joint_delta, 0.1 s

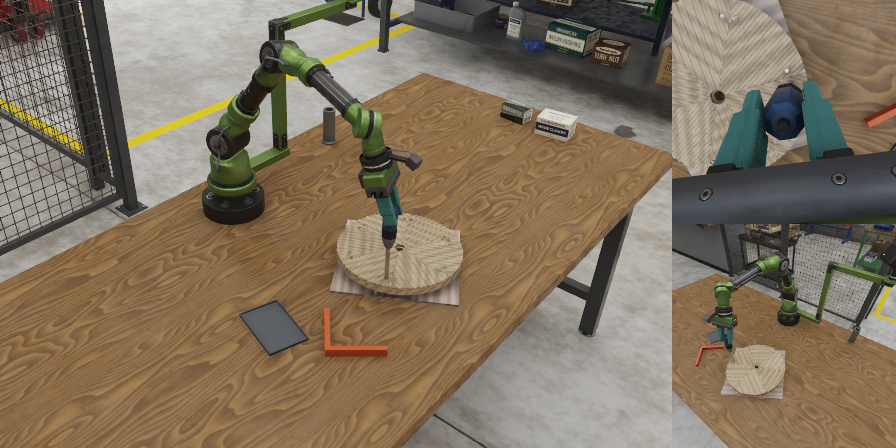R joints -13 29 -25 77 3 73 123, 535 -6 220, 28 12 -95, 36 -93 -1, 31. Camera 1272 -1065 1079, -53 63 -57, 76 65 2

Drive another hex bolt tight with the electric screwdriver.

R500499499491494512499469
